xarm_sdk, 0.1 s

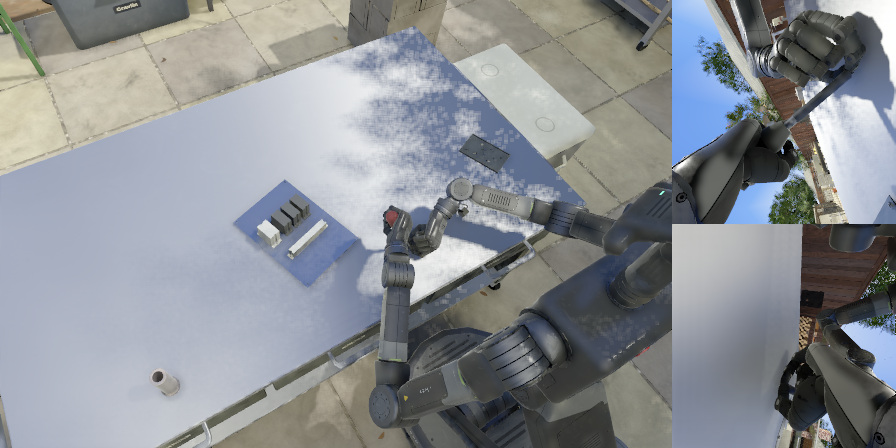R 447 97 4, 33 75 -57, -92 40 0, 0, tips 18 40 106, 20 52 108, 7 45 63, -10 43 56, -22 42 51. L 528 153 124, 95 7 -30, -13 97 -19, 0, tips 35 -62 104, 20 -35 71, 6 -34 71, -8 -30 68, -21 -28 66. Base. Camera 28 654 1244, 41 -28 -87, -50 -86 4
right.set_servo_cartesian([447.4, 97.1, 4.3, 179.7, 55.1, -113.8])
right.set_gripper_position(0)
right.move_thumb(17.9, 39.9, 106.1)
right.move_index(19.8, 52.3, 107.7)
right.move_middle(6.7, 45.0, 62.6)
right.move_ring(-9.9, 43.2, 56.1)
right.move_little(-21.7, 42.0, 51.0)
left.set_servo_cartesian([528.4, 153.1, 123.8, -147.1, 69.4, -140.9])
left.set_gripper_position(0)
left.move_thumb(35.3, -61.9, 103.6)
left.move_index(19.6, -35.3, 71.3)
left.move_middle(5.6, -34.0, 71.3)
left.move_ring(-8.4, -29.7, 68.0)
left.move_little(-20.7, -28.3, 66.1)
base.move(0.0, 0.0, 0.0)

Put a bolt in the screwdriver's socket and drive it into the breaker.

right.set_servo_cartesian([447.8, 97.4, 2.6, 179.8, 55.0, -113.8])
right.move_thumb(18.1, 44.1, 103.6)
right.move_index(19.8, 47.9, 104.8)
right.move_middle(6.7, 44.7, 63.2)
right.move_ring(-10.1, 43.1, 55.8)
right.move_little(-21.0, 41.1, 51.8)
left.set_servo_cartesian([529.5, 155.7, 131.3, -147.6, 69.5, -141.6])
left.move_thumb(34.0, -65.3, 102.2)
left.move_index(19.8, -43.3, 56.3)
left.move_middle(4.6, -44.8, 55.1)
left.move_ring(-9.0, -39.6, 49.9)
left.move_little(-21.8, -40.4, 47.2)
